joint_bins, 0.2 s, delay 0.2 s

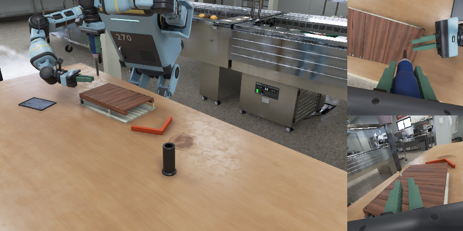R joints 114 30 -124 84 -153 -57 46, 483 -7 119, -23 97 -2, 97 23 0, 12. L joints 141 17 -97 96 -69 88 65, 468 27 260, 1 0 -100, -21 -98 0, 34. Torso joints 379. Base. Camera 1590 935 619, -81 -38 -44, -42 91 0

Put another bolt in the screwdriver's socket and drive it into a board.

129 144 137 147 144 180 114 28 129 151 127 160 125 126 137 47 128 128 128 128
